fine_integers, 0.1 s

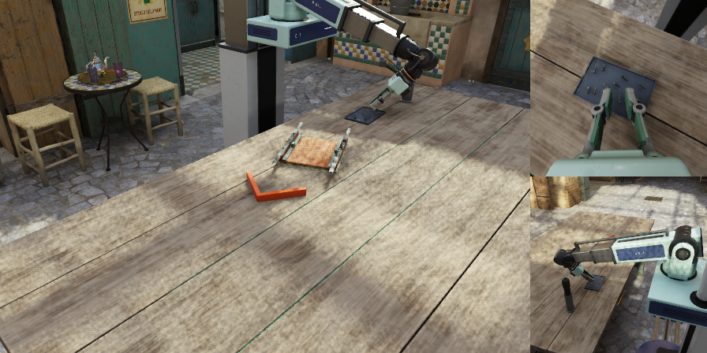R 541 -89 47, -57 -33 -75, -50 87 0, 22. Base. Camera 1290 -1474 610, -60 63 -50, 73 68 0
54097,-8936,4695,6314,-23521,2381,2169,0,0,0

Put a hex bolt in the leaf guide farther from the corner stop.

54099,-8937,4695,6316,-23522,2383,1069,0,-4,0
